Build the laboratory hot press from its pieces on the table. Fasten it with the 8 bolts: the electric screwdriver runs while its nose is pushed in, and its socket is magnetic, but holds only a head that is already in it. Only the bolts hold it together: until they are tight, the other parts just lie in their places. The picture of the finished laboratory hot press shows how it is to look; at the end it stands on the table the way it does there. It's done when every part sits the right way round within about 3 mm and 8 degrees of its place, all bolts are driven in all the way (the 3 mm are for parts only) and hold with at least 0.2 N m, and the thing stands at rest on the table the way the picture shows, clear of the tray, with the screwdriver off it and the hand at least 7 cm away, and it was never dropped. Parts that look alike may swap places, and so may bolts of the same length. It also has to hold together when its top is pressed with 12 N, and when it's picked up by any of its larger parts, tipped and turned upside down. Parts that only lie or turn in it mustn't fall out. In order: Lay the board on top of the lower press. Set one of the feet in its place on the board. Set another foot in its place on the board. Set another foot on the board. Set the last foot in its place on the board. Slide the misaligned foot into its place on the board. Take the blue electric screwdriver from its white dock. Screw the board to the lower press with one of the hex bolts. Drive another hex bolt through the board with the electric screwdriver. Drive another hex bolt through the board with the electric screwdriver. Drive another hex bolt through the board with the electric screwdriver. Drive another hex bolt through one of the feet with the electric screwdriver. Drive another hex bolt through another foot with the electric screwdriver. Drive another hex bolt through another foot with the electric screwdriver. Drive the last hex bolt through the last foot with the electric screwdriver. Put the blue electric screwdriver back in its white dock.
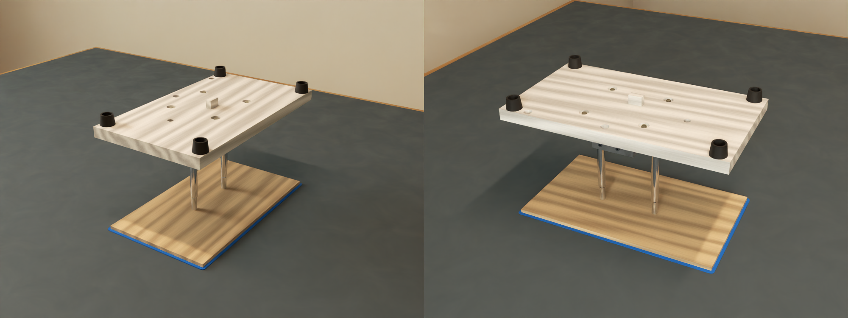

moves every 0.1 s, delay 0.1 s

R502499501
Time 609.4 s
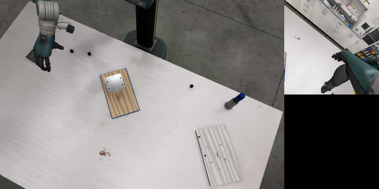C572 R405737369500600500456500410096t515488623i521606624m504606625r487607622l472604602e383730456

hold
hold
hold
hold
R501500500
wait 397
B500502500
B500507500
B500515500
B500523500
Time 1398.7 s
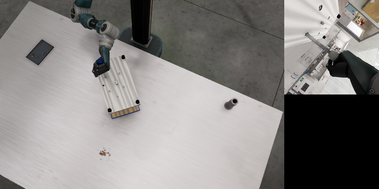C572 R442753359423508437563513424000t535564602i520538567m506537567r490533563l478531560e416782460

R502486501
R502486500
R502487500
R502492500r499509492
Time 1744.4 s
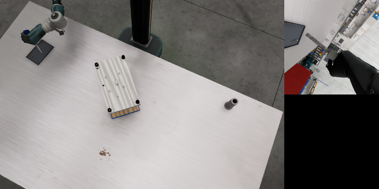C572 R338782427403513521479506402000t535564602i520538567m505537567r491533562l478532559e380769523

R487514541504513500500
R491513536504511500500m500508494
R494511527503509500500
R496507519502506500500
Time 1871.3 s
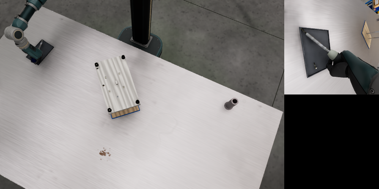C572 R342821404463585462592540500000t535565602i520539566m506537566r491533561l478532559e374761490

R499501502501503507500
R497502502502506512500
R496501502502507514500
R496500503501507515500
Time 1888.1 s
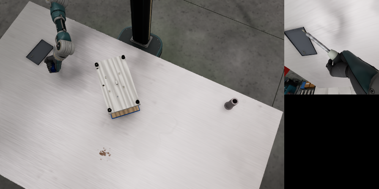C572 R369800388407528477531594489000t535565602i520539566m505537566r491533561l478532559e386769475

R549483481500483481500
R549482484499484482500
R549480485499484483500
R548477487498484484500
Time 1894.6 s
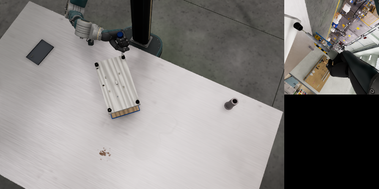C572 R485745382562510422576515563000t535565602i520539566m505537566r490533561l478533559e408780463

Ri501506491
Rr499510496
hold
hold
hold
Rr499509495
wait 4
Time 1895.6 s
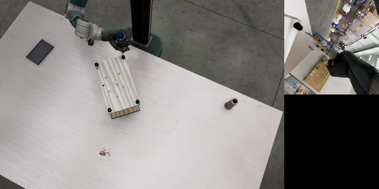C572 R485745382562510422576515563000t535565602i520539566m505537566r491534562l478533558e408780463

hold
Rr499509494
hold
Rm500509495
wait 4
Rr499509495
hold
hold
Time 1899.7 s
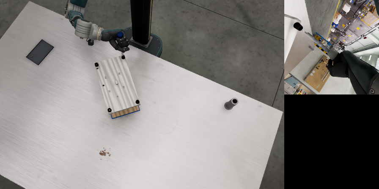C572 R485745382562510422576515563000t535565602i520539566m505537566r491534562l478533558e408780463

Ri500505491
R501501501
R501503501
R502503501
R502502501
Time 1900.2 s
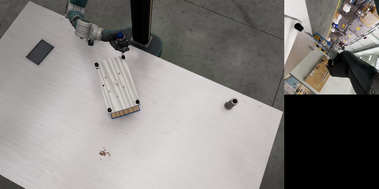C572 R484746383562510422576515563000t535565602i520539566m505537566r491534562l478533558e408780463

R502502500
R502503500
R502503501i501505491
R502502501r499508494
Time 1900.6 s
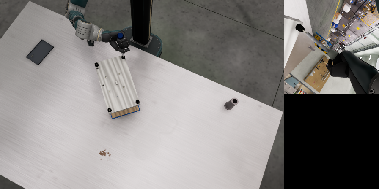C572 R485747383562511422576515563000t535565602i520539566m505537566r491534562l478533558e408781464

R502501501
hold
hold
Rr499509495
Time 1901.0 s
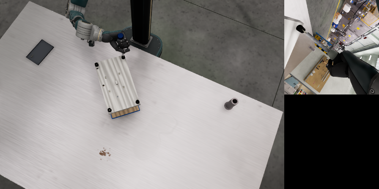C572 R485748383562510422576515563000t535565602i520539566m505537566r491533561l478533558e408781464

hold
Ri500505491
hold
hold
hold
Rr499509496
hold
hold
Rr498509496
Ri499505491
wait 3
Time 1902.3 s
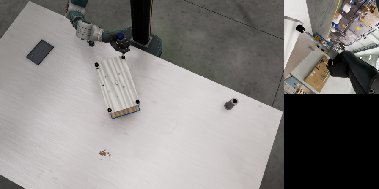C572 R485748383562510422576515563000t535565602i520539566m505537566r490534562l478533558e408781464

Rr499509495
hold
hold
hold
Ri500505491
hold
Rm500508495
Rr499509494
hold
Rl500507491
hold
Ri501505491
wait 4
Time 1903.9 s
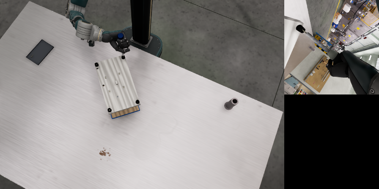C572 R485748383562510422576515563000t535565602i521539566m506537566r491533562l478533558e408781464

hold
hold
Ri500505491
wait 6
Ri499506491l501507491
hold
Rr500508494
hold
hold
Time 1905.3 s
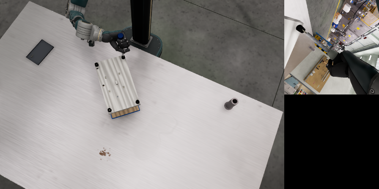C572 R485748383562510422576515563000t535565602i520539566m506537566r491533561l478533559e408781464

hold
Rr499509495
hold
Ri500505490r498509495
hold
Rr498509496
Rl500507491
R501500500i501505491
R500500500
R500501500
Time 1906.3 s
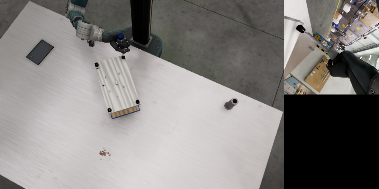C572 R485748382562510422576515563000t535565602i520539566m506537566r490533561l478533559e408781464

hold
R501502500
Rm499508495
R501502501
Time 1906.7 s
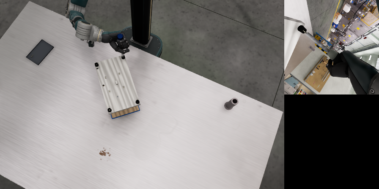C572 R484749382562510422576515563000t535565602i520539566m506537566r490533561l478533559e408781464

R502501501r499510496
R502501500i500506491
R501499500l500507490
R501499501
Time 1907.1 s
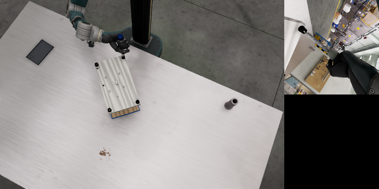C572 R484749382562511422576515563000t535565602i520539566m505537566r491534562l478533559e408781464

hold
hold
Rr499509495
Rm500508495
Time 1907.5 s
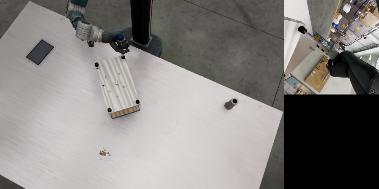C572 R484749382562511422576515563000t535565602i520539566m505537566r491534562l478533559e408782464

hold
hold
Ri500506491
Rr499509494
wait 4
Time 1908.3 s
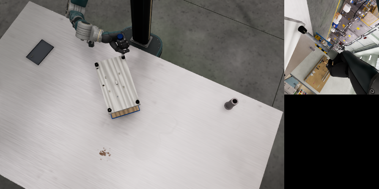C572 R484749382562510422576515563000t535565602i520539566m505537566r491534562l478533558e408782464

hold
hold
hold
hold
Rl501507490
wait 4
Rr499508494
hold
hold
hold
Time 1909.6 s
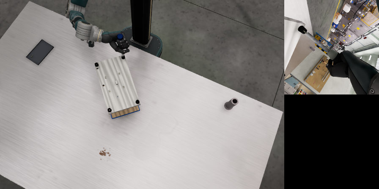C572 R484749382562510422576515563000t535565602i520539566m505537566r491533561l478533558e408782464

hold
hold
Rl500507491
hold
Rr499509495
Ri499506491
Rr498509496
hold
hold
Ri500506491
Rm500508494
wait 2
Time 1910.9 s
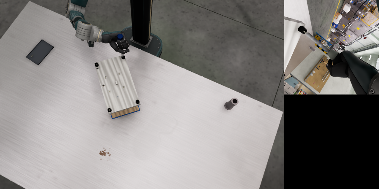C572 R484749382562510422576515563000t535565602i520539566m506537566r490533561l478533559e408782464

Ri501506491
Rr499510496
hold
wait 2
Rr499509495
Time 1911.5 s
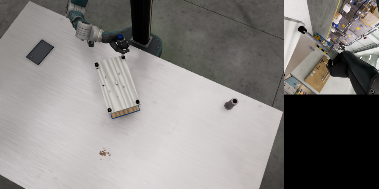C572 R484749382562510422576515563000t535565602i520539566m506537566r491534562l478533559e408782464

hold
Rm500508495
hold
Rl500507490
Rr499509494
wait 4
Ri500506491
hold
hold
R502499501
R502498501
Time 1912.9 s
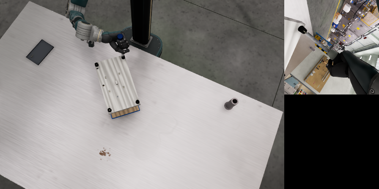C572 R484749382562511422576515563000t535565602i520539566m506537566r491533562l478533558e408782464

R502497501
R502497501
Rm499509495
hold
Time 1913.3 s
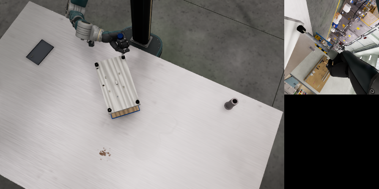C572 R485748383562511422576515563000t535565602i520539566m505537566r491534562l478533558e408781464

R502501501
R502502501
R502502501r499508494
hold
R502501500501500500500
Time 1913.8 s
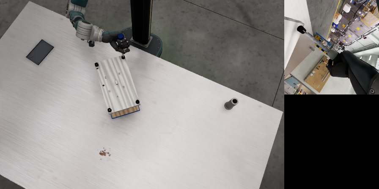C572 R485749383562510422576515563000t535565602i520539566m505537566r491533562l478533558e408782464

R501501500
R501501501l501507490
R501501501r499509495
R502499500
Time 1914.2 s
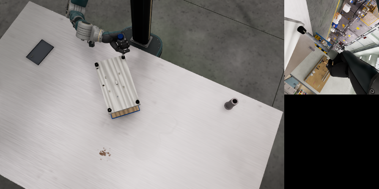C572 R485749383562511422576514563000t535565602i520539566m505537566r491533561l478533558e408782465

hold
R501499501m500508495
hold
hold
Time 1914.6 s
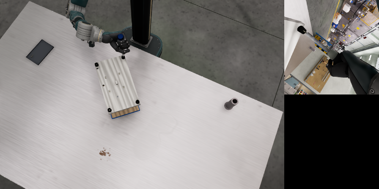C572 R485749383562511422576514563000t535565602i520539566m505537566r491533561l478533558e408782464

hold
Rr499509496l500507491
hold
hold
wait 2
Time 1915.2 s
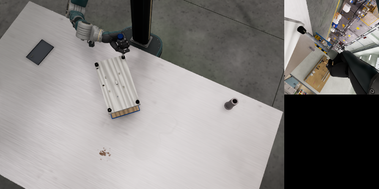C572 R485749383562511422576514563000t535565602i520539566m505537566r491533561l478533559e408782465

hold
hold
hold
Rr499510496
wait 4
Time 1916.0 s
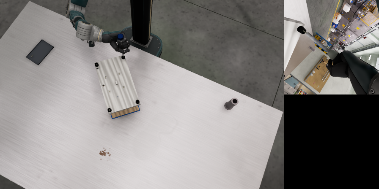C572 R485749383562511422576514563000t535565602i520539566m505537566r491534563l478533559e408782465

Rm500508494
Rr498509495
hold
hold
Rr499509494
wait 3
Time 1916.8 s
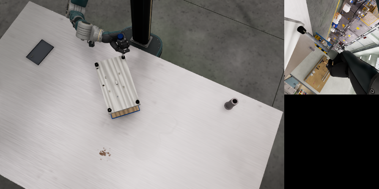C572 R485749383562511422576514563000t535565602i520539566m506537566r491533562l478533559e408782465

hold
hold
hold
Rm499508495
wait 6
Rm500509495
Rr499508494
hold
hold
hold
Rr499509494
hold
Rr499509495
hold
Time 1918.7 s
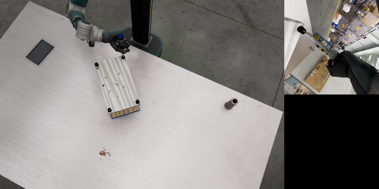C572 R485749383562511422576514563000t535565602i520539566m505537566r491533561l478533558e408782465

hold
hold
hold
hold
Rm500508495r499509496
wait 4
Rr499509495
hold
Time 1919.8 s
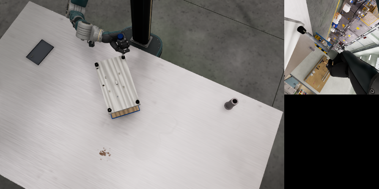C572 R485749383562511422576514563000t535565602i520539566m506537566r491534562l478533558e408782465

hold
R502500500
R501500499
R501500499
R501500498
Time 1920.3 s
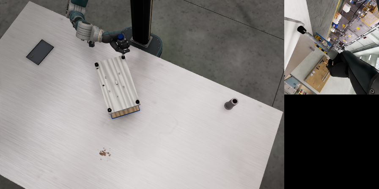C572 R485749382562511422576514563000t535565602i520539566m506537566r491534562l478533558e408782464

R502500499
R503500500
R503500502r499509494
R503500503
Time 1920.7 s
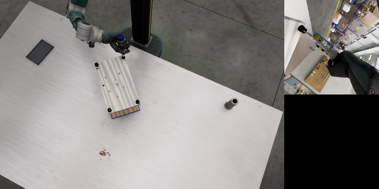C572 R485749382562511422576514563000t535565602i520539566m506537566r491534562l478533558e409781464

R502500503m499508494
R500500503
R499499502
R498499501
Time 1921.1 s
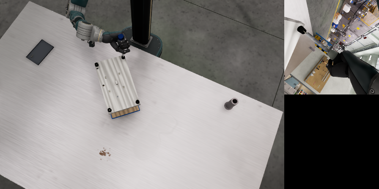C572 R485749383562511422576515563000t535565602i520539566m505537566r491533562l478533558e408782465

R499499499r498509494
R501500497
hold
R503500499i500506492
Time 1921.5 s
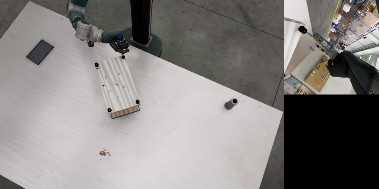C572 R484749382562511422576514563000t535565602i520539566m505537566r490533562l478533558e408782464

R503500501
hold
R502499502m500509495
Rl500506490
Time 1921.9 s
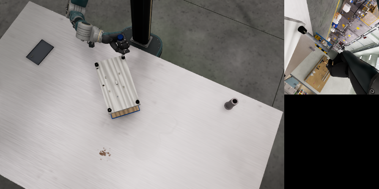C572 R485749382562511422576514563000t535565602i520539566m505537566r490533562l478533558e409782464

Rr499509494
hold
hold
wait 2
Rr499509494l500507491
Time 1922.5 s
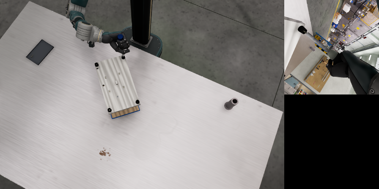C572 R485749382562511422576514563000t535565602i520539566m505537566r491533562l478533558e409782464

hold
hold
hold
hold
Rl501507491
hold
hold
hold
Ri500506491
hold
hold
Rl500507491
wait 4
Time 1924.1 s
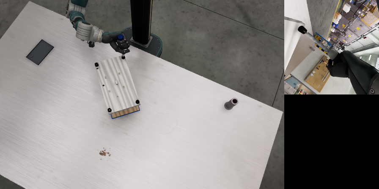C572 R485749382562511422576514563000t535565602i520539566m505537566r491533562l478533558e409782464

hold
hold
Rr500509494
hold
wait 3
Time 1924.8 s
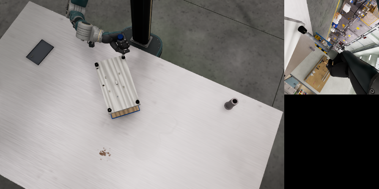C572 R485749382562511422576514563000t535565602i520539566m506537566r491533561l478533558e409782464

Rr498509495
Rm500508495
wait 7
Rr499509496
hold
hold
hold
hold
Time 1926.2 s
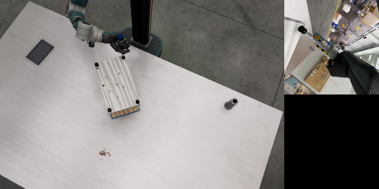C572 R485749382562511422576514563000t535565602i520539566m506537566r491534562l478533558e409782464

hold
hold
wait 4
Rm499508495
Rr498509494
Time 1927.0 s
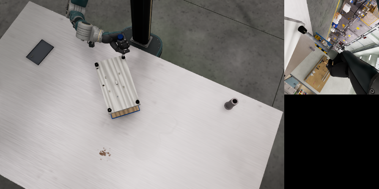C572 R485749382562511422576514563000t535565602i520539566m506537566r491534562l478533558e409782464

hold
hold
Ri501505491
hold
Rr499509494
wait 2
